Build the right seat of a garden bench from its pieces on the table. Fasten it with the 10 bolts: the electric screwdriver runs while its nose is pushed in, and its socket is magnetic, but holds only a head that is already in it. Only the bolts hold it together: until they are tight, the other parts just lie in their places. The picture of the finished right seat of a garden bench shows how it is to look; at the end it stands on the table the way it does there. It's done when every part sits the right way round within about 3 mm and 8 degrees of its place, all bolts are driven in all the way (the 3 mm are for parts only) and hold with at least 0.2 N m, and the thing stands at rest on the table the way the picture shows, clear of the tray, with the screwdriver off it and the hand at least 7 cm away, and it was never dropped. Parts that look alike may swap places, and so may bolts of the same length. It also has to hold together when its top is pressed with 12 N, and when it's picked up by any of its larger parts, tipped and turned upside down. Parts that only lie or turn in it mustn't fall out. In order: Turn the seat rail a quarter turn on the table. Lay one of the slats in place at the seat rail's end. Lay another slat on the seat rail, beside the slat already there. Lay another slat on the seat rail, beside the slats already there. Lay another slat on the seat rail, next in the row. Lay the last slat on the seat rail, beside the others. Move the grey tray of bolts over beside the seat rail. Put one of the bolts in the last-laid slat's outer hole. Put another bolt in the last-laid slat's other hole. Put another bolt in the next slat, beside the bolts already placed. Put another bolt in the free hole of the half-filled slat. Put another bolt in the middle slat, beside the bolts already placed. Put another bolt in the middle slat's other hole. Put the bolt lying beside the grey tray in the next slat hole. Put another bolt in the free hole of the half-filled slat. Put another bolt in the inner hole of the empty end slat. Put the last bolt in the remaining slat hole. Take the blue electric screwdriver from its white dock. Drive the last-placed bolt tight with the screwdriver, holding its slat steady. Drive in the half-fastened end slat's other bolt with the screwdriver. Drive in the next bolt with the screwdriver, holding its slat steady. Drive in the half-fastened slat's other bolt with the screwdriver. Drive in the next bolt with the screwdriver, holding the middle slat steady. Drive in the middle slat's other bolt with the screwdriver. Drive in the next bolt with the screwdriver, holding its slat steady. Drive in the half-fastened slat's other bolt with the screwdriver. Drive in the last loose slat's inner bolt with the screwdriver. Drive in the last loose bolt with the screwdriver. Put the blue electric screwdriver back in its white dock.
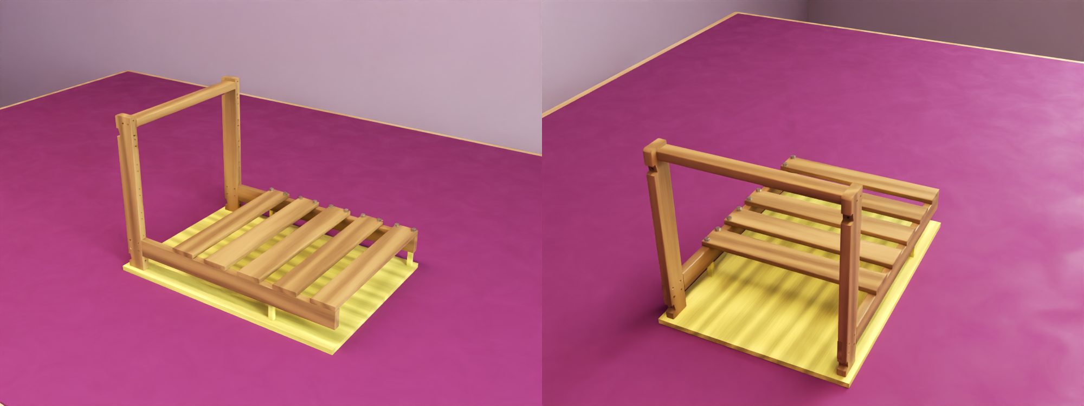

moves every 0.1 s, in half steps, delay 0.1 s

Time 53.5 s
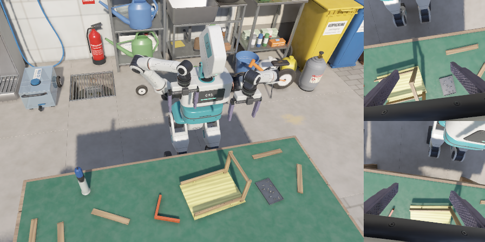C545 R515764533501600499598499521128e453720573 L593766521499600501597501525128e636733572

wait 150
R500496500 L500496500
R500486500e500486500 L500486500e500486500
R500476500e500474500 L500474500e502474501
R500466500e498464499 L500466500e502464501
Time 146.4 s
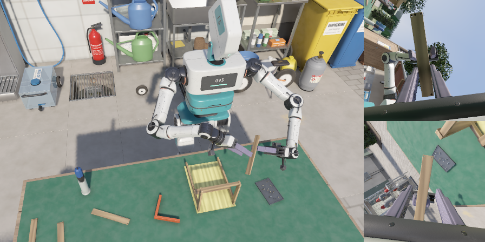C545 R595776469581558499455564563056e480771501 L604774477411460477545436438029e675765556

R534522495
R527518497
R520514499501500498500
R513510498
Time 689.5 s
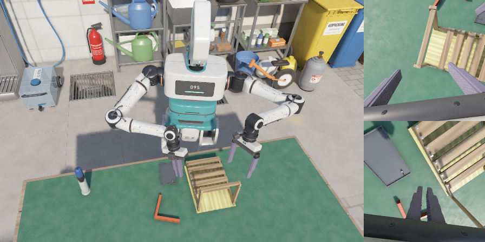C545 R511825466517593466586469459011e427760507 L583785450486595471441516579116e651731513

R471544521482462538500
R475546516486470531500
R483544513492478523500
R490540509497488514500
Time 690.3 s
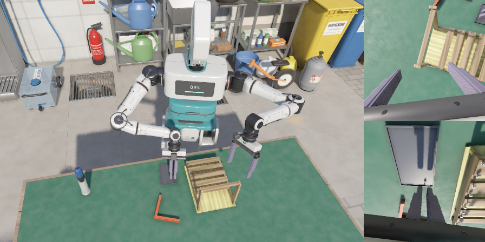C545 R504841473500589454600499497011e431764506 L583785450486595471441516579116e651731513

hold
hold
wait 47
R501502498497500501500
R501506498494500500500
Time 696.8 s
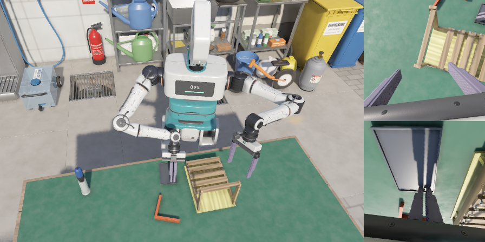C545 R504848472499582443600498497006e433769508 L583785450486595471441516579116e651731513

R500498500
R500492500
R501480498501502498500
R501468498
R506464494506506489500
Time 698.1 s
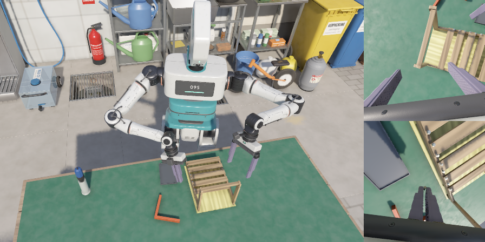C545 R514833462528590466580458457006e425763510 L583785450486595471441516579116e651731513

R536480471542532460500
R538482471545532463500
R536486471548532468500
R537486473551530472500
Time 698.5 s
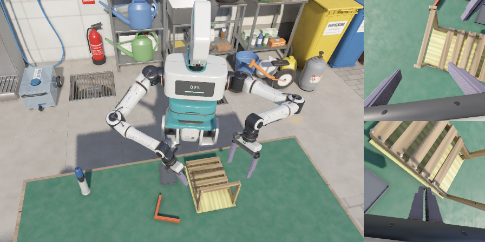C545 R522830455549586486552458425006e428765508 L583785450486595471441516579116e651731513

R535486474553528472500
R532490476549524477500
R530498477543520482500
R521508482532516488500
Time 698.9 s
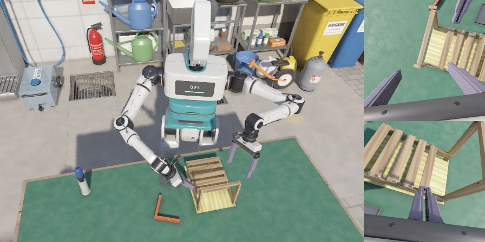C545 R529828450565576506527485405006e439768504 L583785450486595471441516579116e651731513

R512518490522510493500
R505524493510506497500
R501528498
R500524500
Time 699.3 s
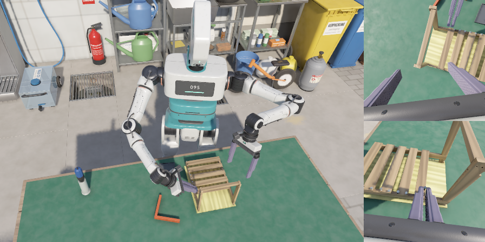C545 R533831447571569514519501402006e448771502 L583785450486595471441516579116e651731513

R501516498500500500500
hold
R500502500
hold
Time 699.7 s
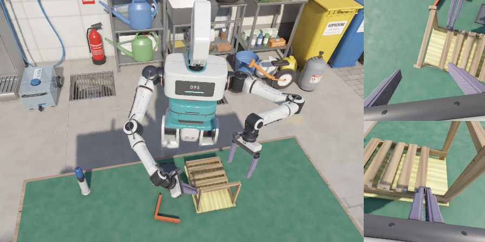C545 R533835447571569514519501402006e450772502 L583785450486595471441516579116e651731513

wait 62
R498502499
R496504499
R496506499
R494506498
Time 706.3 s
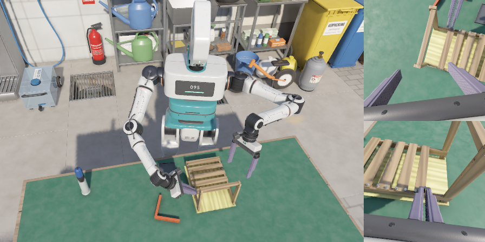C545 R532835447571569514518501402006e450772502 L583785450486595471441516579116e651731513

R496506501
hold
R500506500
R500508500
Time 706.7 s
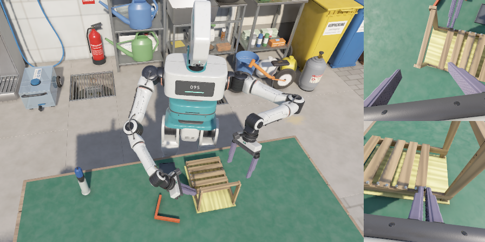C545 R531836447571569514518501402006e450773502 L583785450486595471441516579116e651731513

R502508501
R500508500
R500506500
R500504500
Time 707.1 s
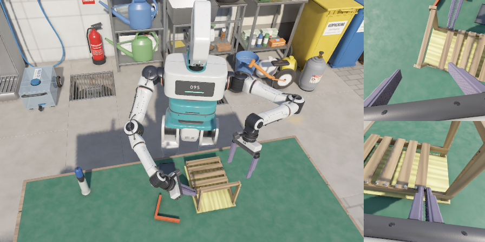C545 R532838447571569514518501402006e451773502 L583785450486595471441516579116e651731513

hold
hold
hold
hold
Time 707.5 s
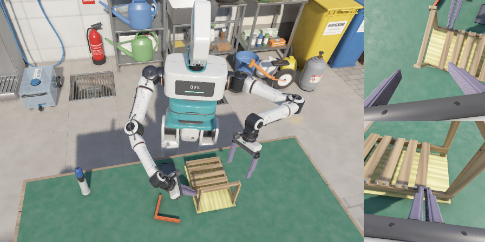C545 R532838447571569514518501402006e451773502 L583785450486595471441516579116e651731513

hold
hold
hold
hold
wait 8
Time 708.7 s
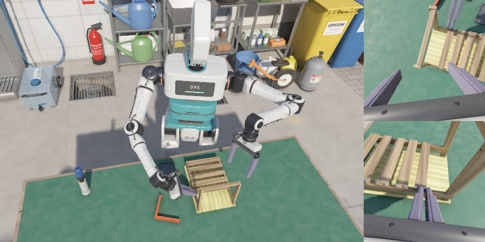C545 R532838447571569514518501402006e451773502 L583785450486595471441516579116e651731513

hold
hold
hold
hold
hold
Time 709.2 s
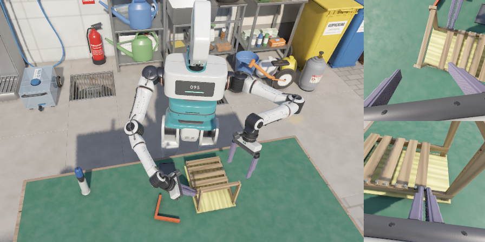C545 R532838447571569514518501402006e451773502 L583785450486595471441516579116e651731513

hold
hold
hold
hold
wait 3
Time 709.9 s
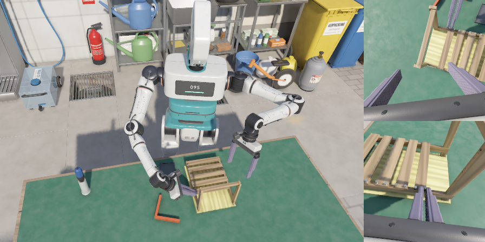C545 R532838447571569514518501402006e451773502 L583785450486595471441516579116e651731513

hold
hold
hold
hold
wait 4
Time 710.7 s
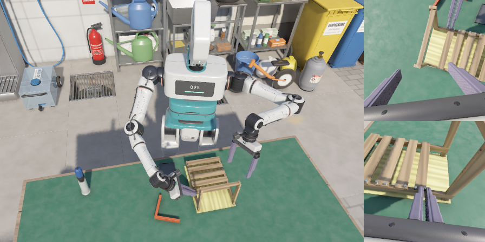C545 R532838447571569514518501402006e451773502 L583785450486595471441516579116e651731513

hold
hold
hold
hold
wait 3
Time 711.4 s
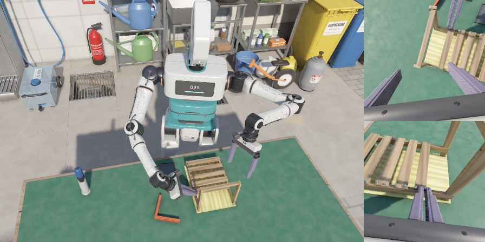C545 R532838447571569514518501402006e451773502 L583785450486595471441516579116e651731513

hold
hold
hold
hold
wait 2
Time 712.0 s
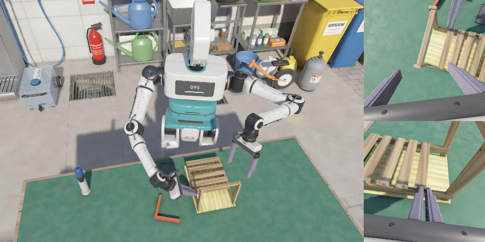C545 R532838447571569514518501402006e451773502 L583785450486595471441516579116e651731513

hold
hold
hold
hold
hold
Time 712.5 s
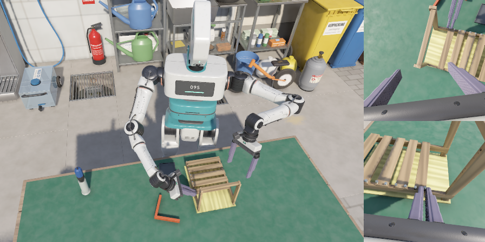C545 R532838447571569514518501402006e451773502 L583785450486595471441516579116e651731513

hold
hold
hold
hold
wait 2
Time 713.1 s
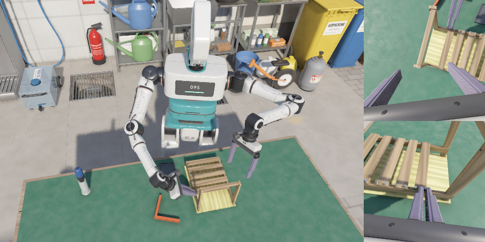C545 R532838447571569514518501402006e451773502 L583785450486595471441516579116e651731513

hold
hold
hold
hold
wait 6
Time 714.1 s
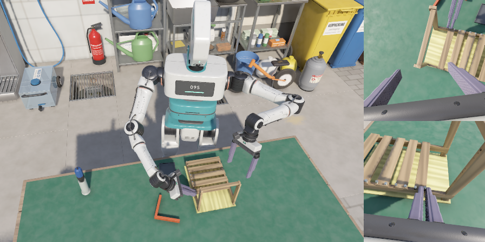C545 R532838447571569514518501402006e451773502 L583785450486595471441516579116e651731513

hold
hold
hold
hold
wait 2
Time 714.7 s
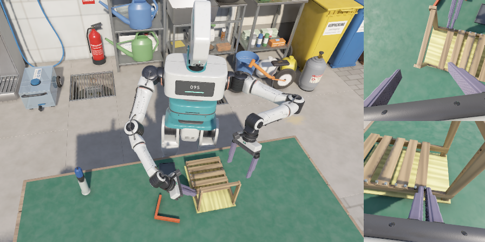C545 R532838447571569514518501402006e451773502 L583785450486595471441516579116e651731513

hold
hold
hold
hold
hold
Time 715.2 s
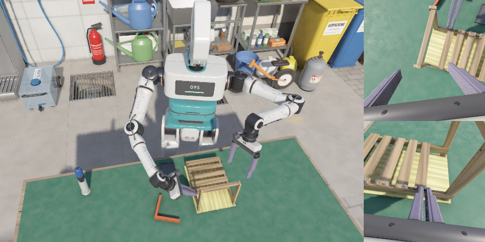C545 R532838447571569514518501402006e451773502 L583785450486595471441516579116e651731513

hold
hold
hold
hold
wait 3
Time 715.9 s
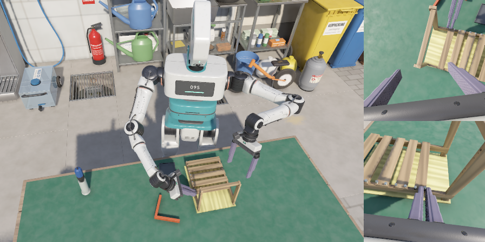C545 R532838447571569514518501402006e451773502 L583785450486595471441516579116e651731513

hold
hold
hold
hold
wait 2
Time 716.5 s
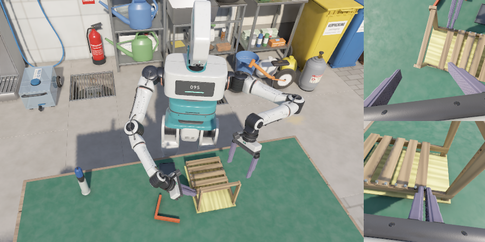C545 R532838447571569514518501402006e451773502 L583785450486595471441516579116e651731513

hold
hold
hold
hold
hold
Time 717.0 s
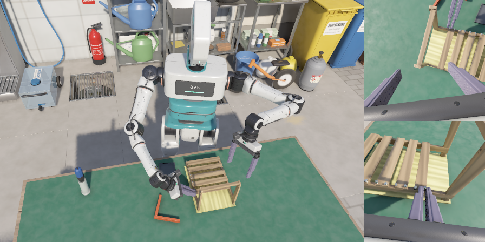C545 R532838447571569514518501402006e451773502 L583785450486595471441516579116e651731513

hold
hold
hold
hold
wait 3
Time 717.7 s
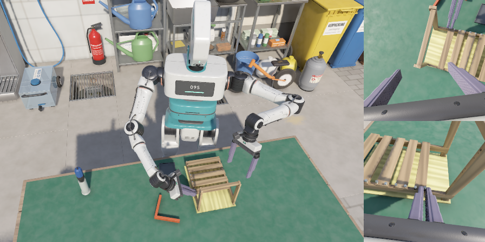C545 R532838447571569514518501402006e451773502 L583785450486595471441516579116e651731513

hold
hold
hold
hold
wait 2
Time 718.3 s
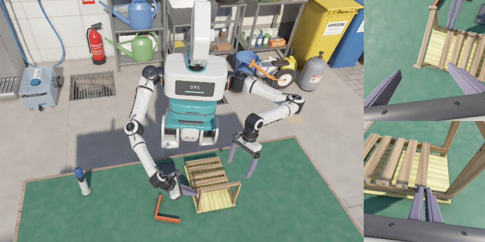C545 R532838447571569514518501402006e451773502 L583785450486595471441516579116e651731513

hold
hold
hold
hold
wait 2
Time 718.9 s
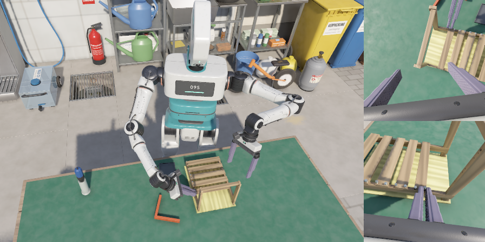C545 R532838447571569514518501402006e451773502 L583785450486595471441516579116e651731513

hold
hold
hold
hold
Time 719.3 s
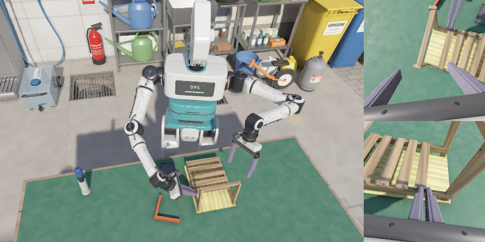C545 R532838447571569514518501402006e451773502 L583785450486595471441516579116e651731513

hold
hold
hold
hold
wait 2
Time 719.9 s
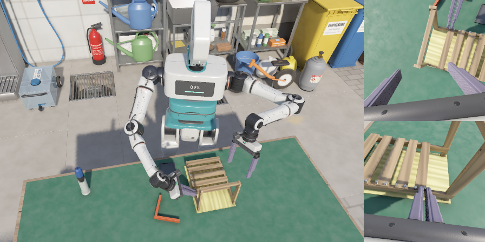C545 R532838447571569514518501402006e451773502 L583785450486595471441516579116e651731513

hold
hold
hold
hold
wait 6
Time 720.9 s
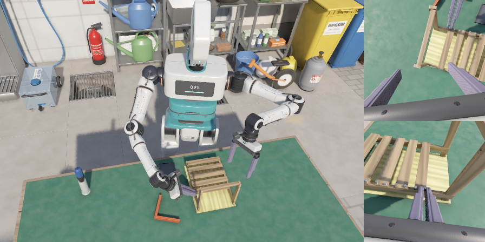C545 R532838447571569514518501402006e451773502 L583785450486595471441516579116e651731513

hold
hold
hold
hold
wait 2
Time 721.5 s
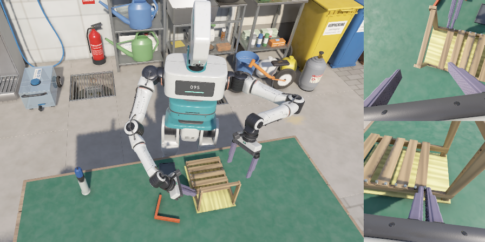C545 R532838447571569514518501402006e451773502 L583785450486595471441516579116e651731513

hold
hold
hold
hold
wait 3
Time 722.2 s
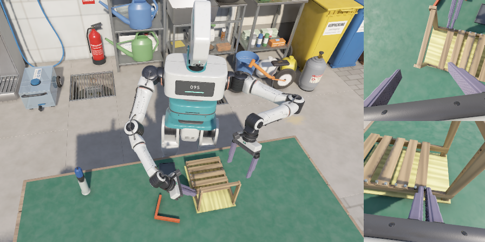C545 R532838447571569514518501402006e451773502 L583785450486595471441516579116e651731513

hold
hold
hold
hold
hold
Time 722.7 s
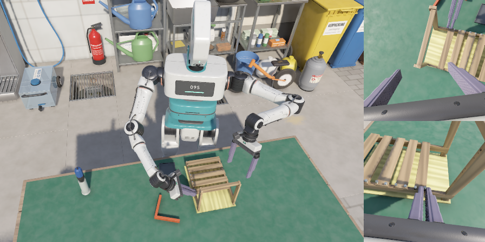C545 R532838447571569514518501402006e451773502 L583785450486595471441516579116e651731513

hold
hold
hold
hold
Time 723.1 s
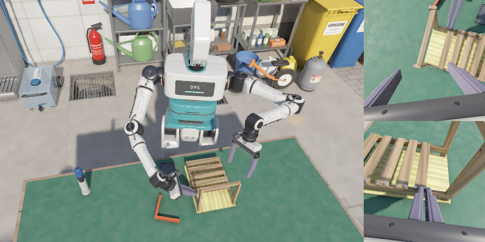C545 R532838447571569514518501402006e451773502 L583785450486595471441516579116e651731513

hold
hold
hold
hold
